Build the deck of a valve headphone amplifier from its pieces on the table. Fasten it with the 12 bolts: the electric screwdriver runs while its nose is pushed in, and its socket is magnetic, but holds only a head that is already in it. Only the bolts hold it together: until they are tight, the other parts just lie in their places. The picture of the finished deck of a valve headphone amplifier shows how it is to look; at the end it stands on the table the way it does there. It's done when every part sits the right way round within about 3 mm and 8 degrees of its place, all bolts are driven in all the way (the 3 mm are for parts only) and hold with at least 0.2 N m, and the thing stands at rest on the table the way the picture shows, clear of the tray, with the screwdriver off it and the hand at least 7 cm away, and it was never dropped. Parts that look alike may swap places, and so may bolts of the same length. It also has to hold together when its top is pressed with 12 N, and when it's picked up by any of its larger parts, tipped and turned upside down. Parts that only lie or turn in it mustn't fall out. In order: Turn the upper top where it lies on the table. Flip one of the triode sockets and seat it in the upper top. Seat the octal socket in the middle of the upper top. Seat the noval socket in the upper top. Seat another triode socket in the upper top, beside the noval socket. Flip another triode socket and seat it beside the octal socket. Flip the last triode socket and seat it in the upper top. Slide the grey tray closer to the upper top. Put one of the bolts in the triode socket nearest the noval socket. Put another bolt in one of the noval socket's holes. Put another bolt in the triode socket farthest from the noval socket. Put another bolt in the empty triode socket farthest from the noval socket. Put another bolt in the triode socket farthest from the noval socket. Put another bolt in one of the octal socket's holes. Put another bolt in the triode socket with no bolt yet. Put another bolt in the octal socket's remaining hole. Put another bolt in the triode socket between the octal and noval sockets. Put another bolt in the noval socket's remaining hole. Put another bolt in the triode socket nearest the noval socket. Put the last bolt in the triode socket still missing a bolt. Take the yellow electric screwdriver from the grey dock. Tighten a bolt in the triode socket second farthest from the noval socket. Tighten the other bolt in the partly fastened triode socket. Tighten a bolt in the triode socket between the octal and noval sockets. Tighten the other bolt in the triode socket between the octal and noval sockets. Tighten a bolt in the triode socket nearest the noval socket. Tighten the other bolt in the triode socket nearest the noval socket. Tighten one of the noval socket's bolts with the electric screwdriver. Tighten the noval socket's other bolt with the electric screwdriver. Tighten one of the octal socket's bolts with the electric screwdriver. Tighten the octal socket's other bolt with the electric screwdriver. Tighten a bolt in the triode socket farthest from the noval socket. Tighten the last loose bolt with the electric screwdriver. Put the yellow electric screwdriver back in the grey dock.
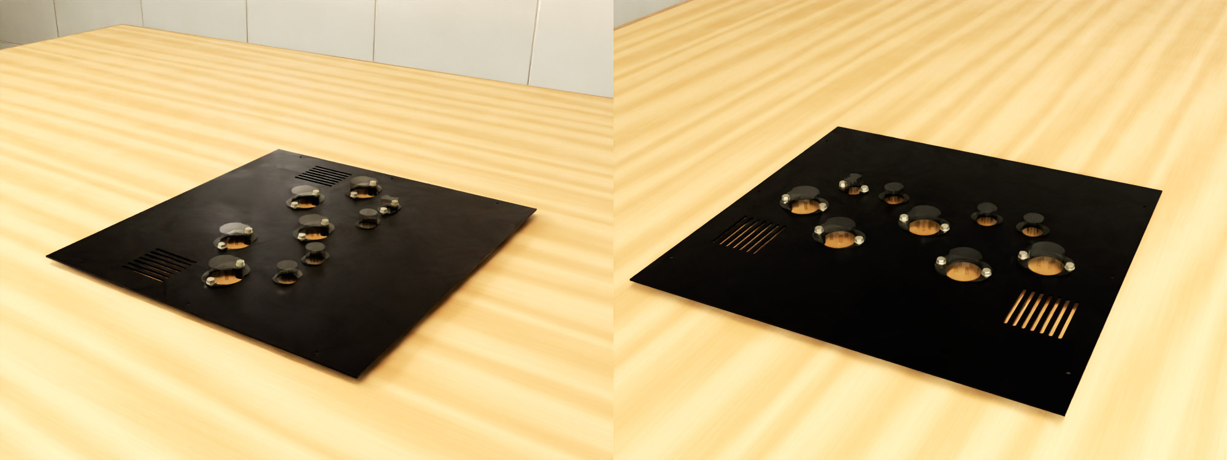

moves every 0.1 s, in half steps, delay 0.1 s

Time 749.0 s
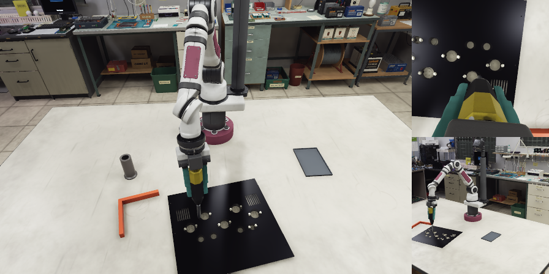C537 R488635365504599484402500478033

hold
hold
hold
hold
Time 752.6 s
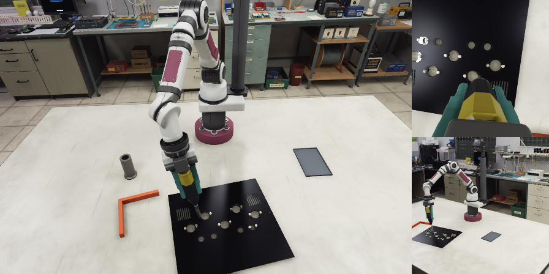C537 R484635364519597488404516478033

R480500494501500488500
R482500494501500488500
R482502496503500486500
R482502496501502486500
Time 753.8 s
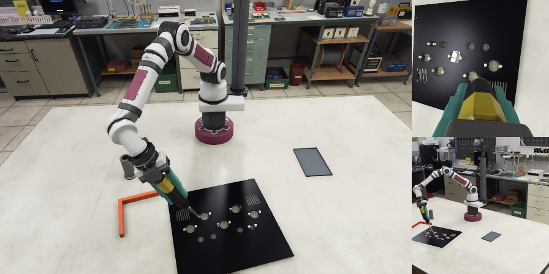C537 R475637362543590493411541479033

R502482500497500508500
R510478501497500512500
R520474504497500514500
R532472505496500518500
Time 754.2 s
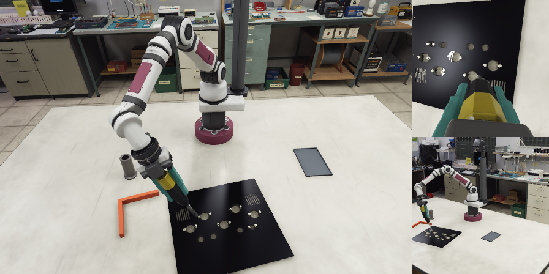C537 R476633362537592491409535479033

R552474507494500526500
R568480508493500531500
R573486511493500533500
R565494510493498529500
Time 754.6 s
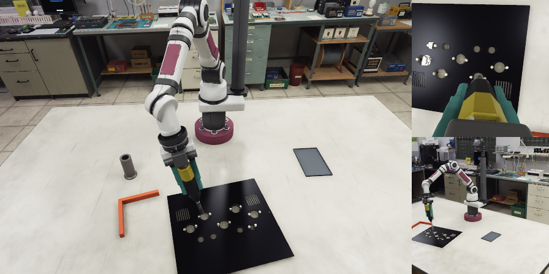C537 R487629364518597486404515478033

R551502509494498522500
R534506505497500514500
R516502504
hold
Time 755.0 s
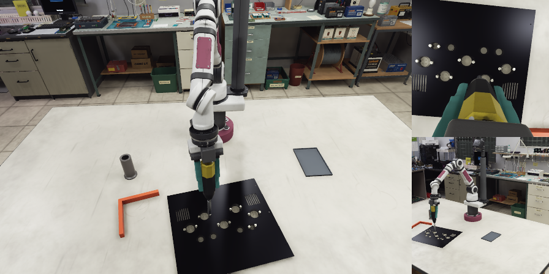C537 R496630365504598483403500478033

hold
hold
hold
hold
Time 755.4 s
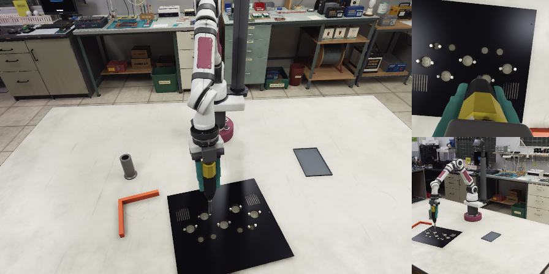C537 R496630365504598483403500478033

hold
hold
hold
R500498500
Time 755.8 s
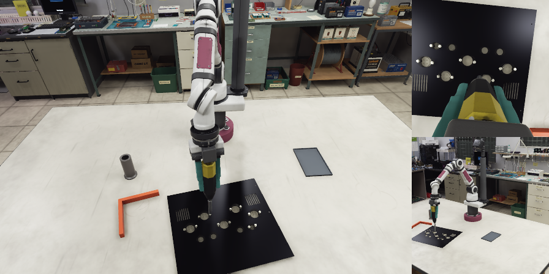C537 R496630365504598483403500478033

hold
hold
hold
hold
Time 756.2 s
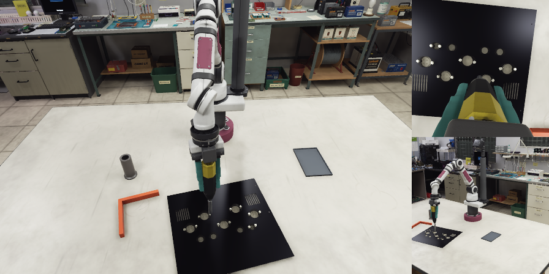C537 R496630365504598483403500478033

hold
hold
hold
hold
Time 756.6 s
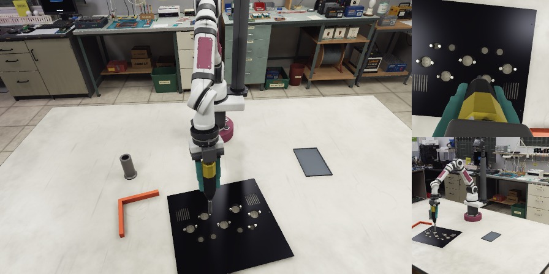C537 R496630365504598483403500478033

hold
hold
hold
hold
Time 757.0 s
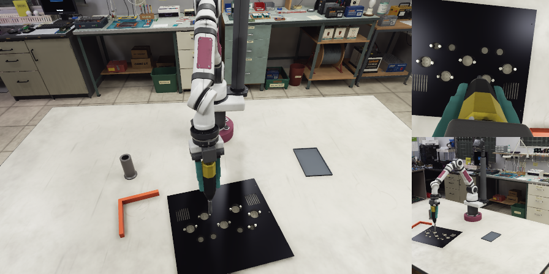C537 R496630365504598483403500478033

hold
hold
hold
hold
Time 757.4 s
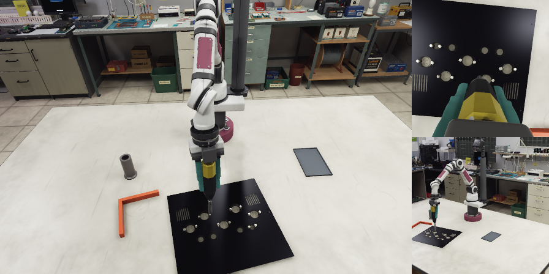C537 R496630365504598483403500478033

hold
R500504504
R499510510
R499512510
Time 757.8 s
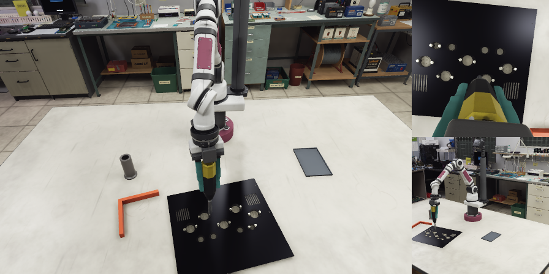C537 R496631366504598483403500478033

R499506506
R498502502
R496500502
hold
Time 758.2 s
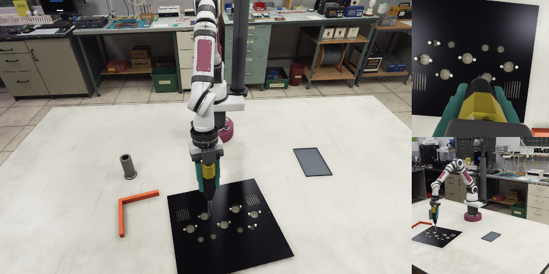C537 R496632367504598483403500478033

R500500500
R502502500
R500504500
R500504502
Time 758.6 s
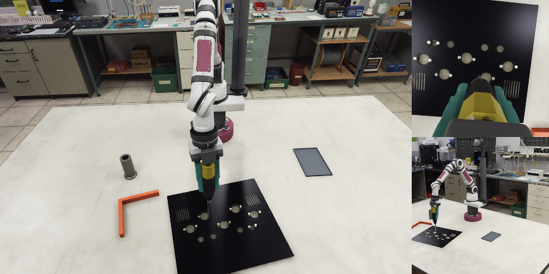C537 R496632367504598483403500478033

hold
R500504502
R500506502
R500508502
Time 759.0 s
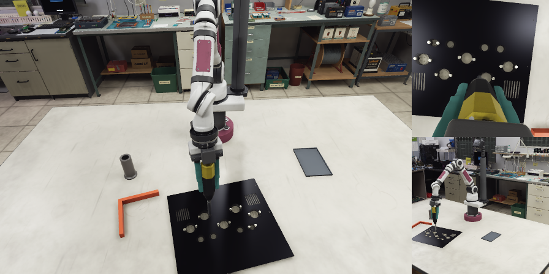C537 R496633367504598482403500478033

R500508502
R500510502
R500510500
hold
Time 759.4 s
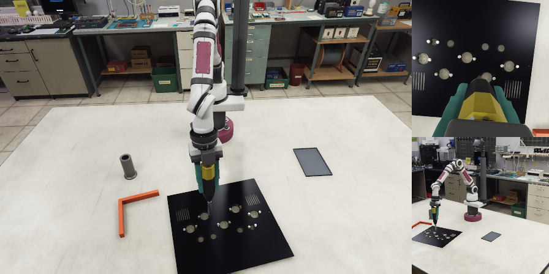C537 R496634367504598483403501478033

hold
hold
hold
R500506500
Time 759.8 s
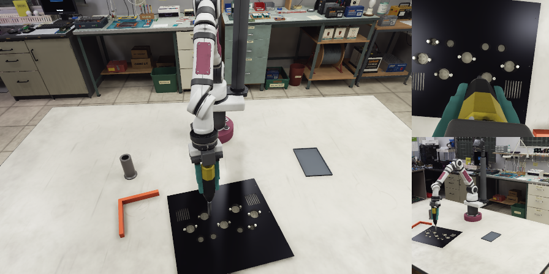C537 R496634367504598483403500478033

hold
hold
hold
R500506500
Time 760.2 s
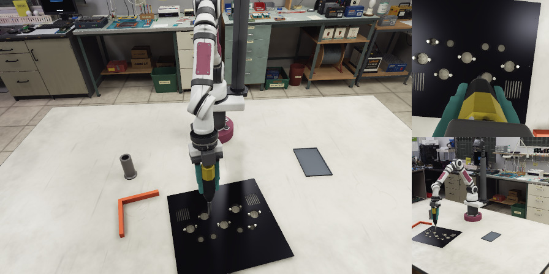C537 R496635367504598483403500478033

hold
hold
hold
hold
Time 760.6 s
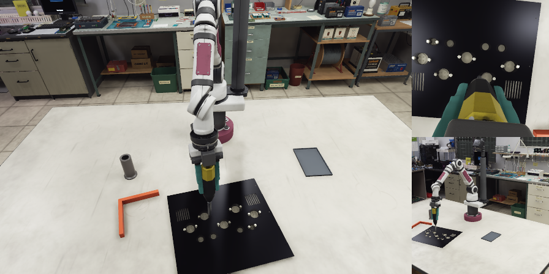C537 R496635367504598483403500478033

R500506500
hold
hold
hold
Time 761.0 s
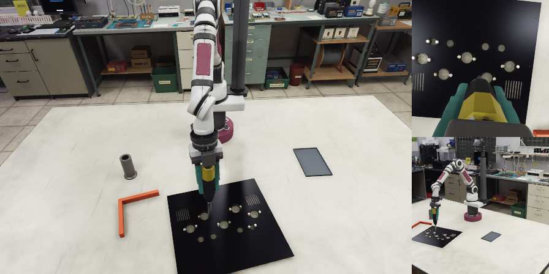C537 R496635367504598483403500478033

hold
hold
hold
hold
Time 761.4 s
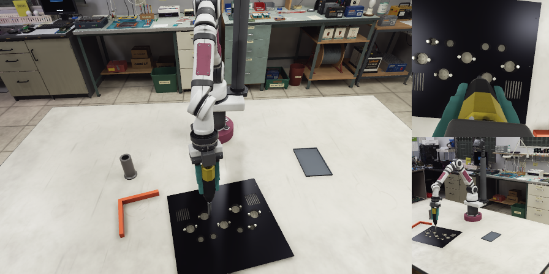C537 R496635367504598483403500478033

hold
hold
R500506500
hold
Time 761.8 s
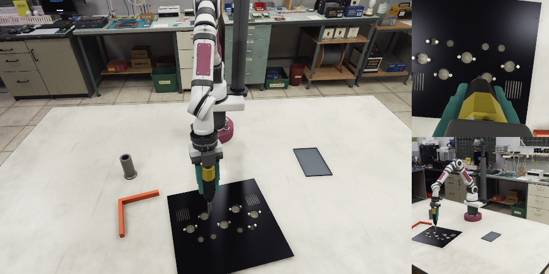C537 R496635367504598483403500478033

hold
hold
hold
hold
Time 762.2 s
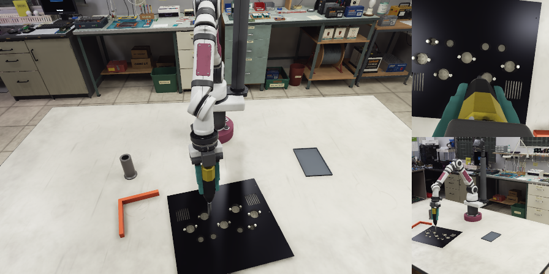C537 R496635367504598483403500478033

hold
hold
hold
hold
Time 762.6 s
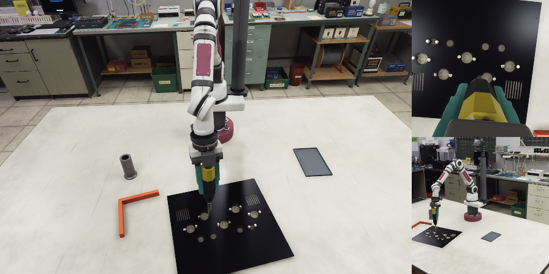C537 R496635367504598483403500478033

hold
hold
hold
hold
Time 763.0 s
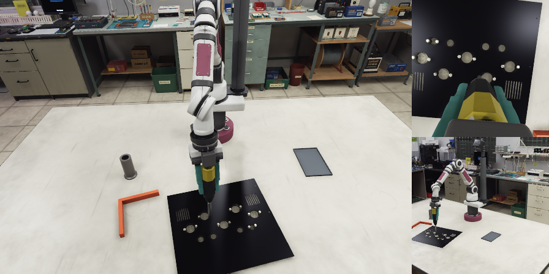C537 R496635367504598483403500477033

hold
hold
hold
R500502500
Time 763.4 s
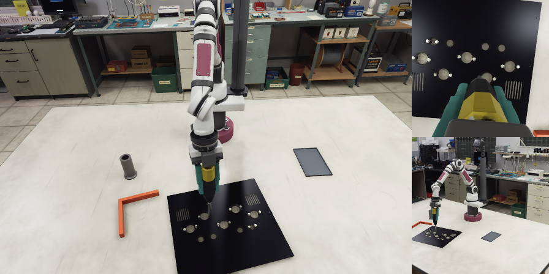C537 R496635367504598483403500478033

R500498500
R500496500
R504496500500500504500
R508498501497500508500
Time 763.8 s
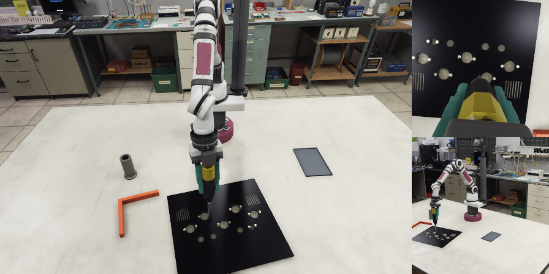C537 R496635367504598483403500478033

R512500503497500512500
R514500503497500514500
R516500504496500516500
R516500504497500514500
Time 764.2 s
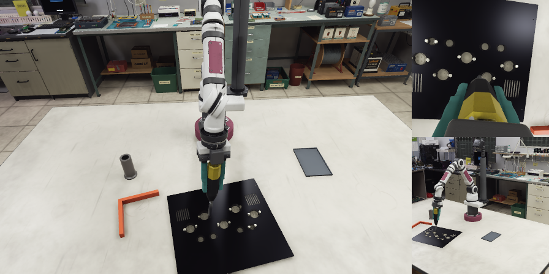C537 R499635368494598481403490478033

R516500506497500514500
R516500506499498514500
R518502504499498512500
R518502504497500512500
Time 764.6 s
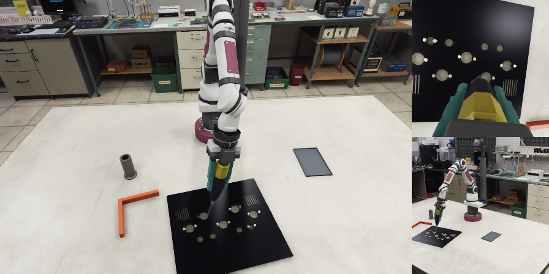C537 R502635369483596479405479478033

R518502504497500512500
R518502504497498510500
R518502504497498510500
R518502506497500510500
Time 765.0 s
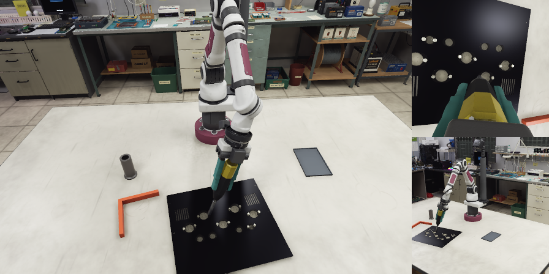C537 R505636370473593476408468479033

R518502506497500512500
R518502504497500510500
R514502503499500506500
R510500503
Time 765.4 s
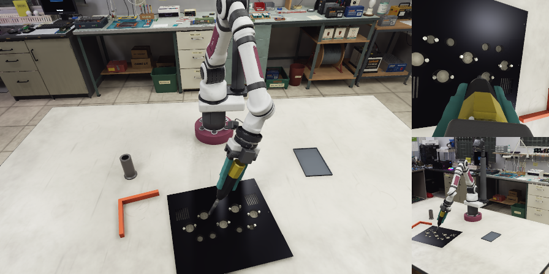C537 R508637370465590474411460480033

R506496503
R502490502500500496500
R496482500501500492500
R494478499503500488500
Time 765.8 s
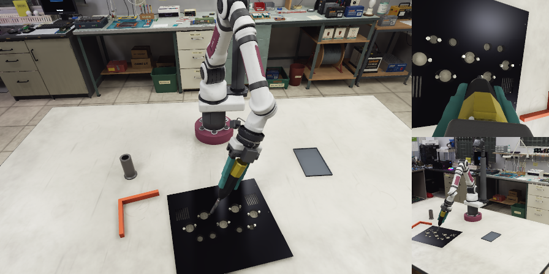C537 R509636371466591475410461479033

R498474498503500486500
R504472498504500484500
R508474497504500476500
R513480495507500469500
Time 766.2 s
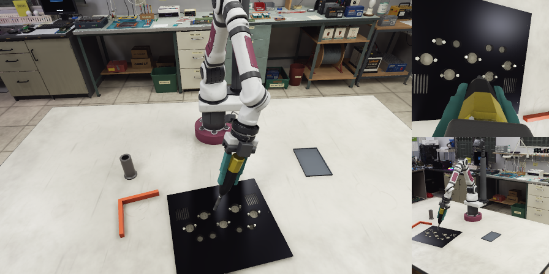C537 R509631370476594477407471479033

R515488495507500465500
R515496495507500469500
R510502497506500474500
R508506497504500482500
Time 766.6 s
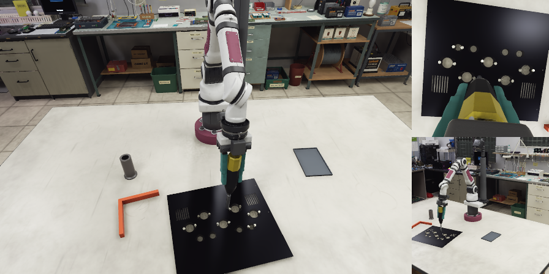C537 R512629369499598482403495478033

hold
hold
hold
hold
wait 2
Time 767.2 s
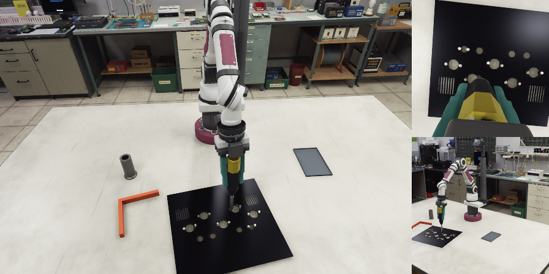C537 R512630369504598483403500478033

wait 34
R498500502
R495506508
R493512513
R495508510
R498504504
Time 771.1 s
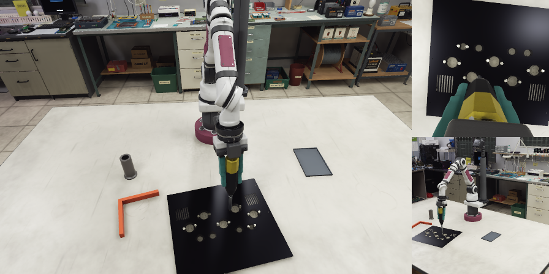C537 R511632371504598483403500478033

hold
R502500500
R502500500
hold
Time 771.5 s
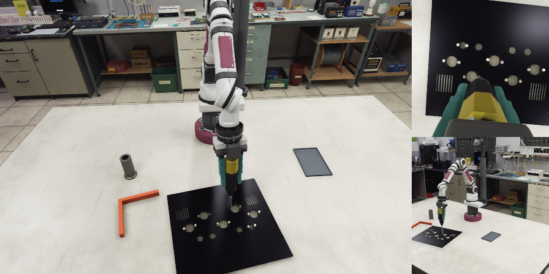C537 R511633371504598483402500478033

R500500502
R500500502
R500500500
R500500500
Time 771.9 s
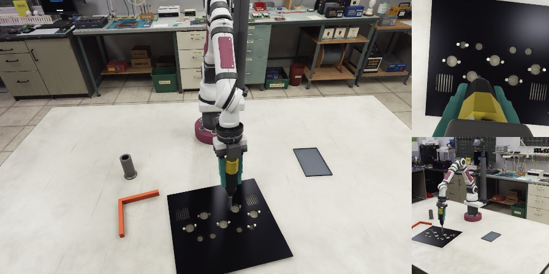C537 R511633371504598483403500478033

R500500500
R500502500
R500506500
R500508500
R500510500
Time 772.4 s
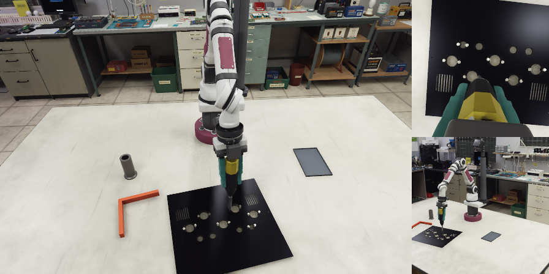C537 R512633371504598483403500478033

R500510500
hold
hold
hold
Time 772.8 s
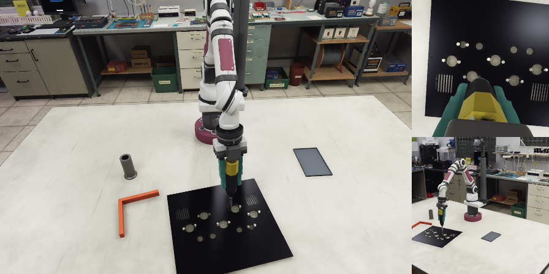C537 R512634371504598483403500478033

hold
hold
R500506500
hold
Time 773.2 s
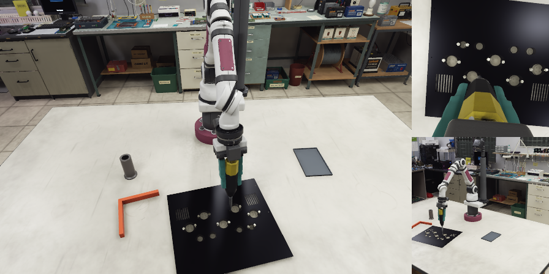C537 R512634371504598483402501478033

hold
R500506500
hold
hold
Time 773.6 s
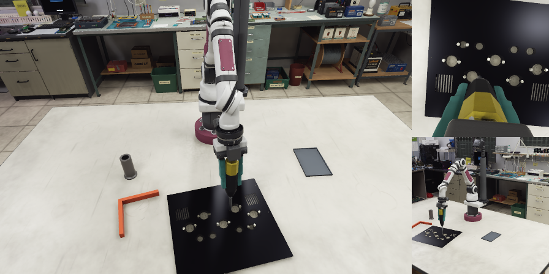C537 R512634371504598483403500478033

R500506500
hold
R500506500
R500506500
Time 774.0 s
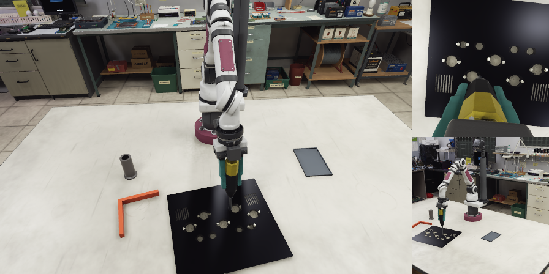C537 R512635371504598483403500478033

hold
R500506500
hold
hold
